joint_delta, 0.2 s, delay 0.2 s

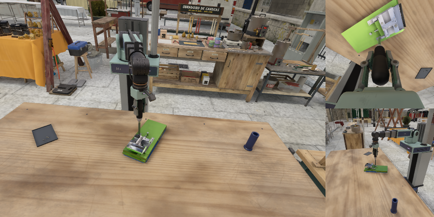R joints -15 93 58 58 -1 -92 -29, 612 140 201, 2 -2 -100, 69 -72 3, 31. Torso joints 670. Base. Camera 1277 225 686, -82 4 -57, -1 100 8

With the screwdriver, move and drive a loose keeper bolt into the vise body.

R499501500500496499501469
